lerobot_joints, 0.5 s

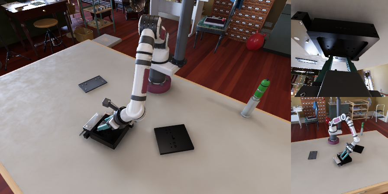R joints -24 53 92 -71 72 -60, 435 9 60, 12 -69 -71, 99 17 0, 39. Camera 693 424 652, -59 -43 -68, -60 80 1
{"j1.pos": -23.5, "j2.pos": 53.3, "j3.pos": 91.8, "j4.pos": -71.3, "j5.pos": 71.8, "j6.pos": -59.6, "grip.pos": 49}

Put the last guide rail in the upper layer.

{"j1.pos": -23.5, "j2.pos": 53.6, "j3.pos": 91.7, "j4.pos": -71.4, "j5.pos": 71.6, "j6.pos": -59.2, "grip.pos": 1}
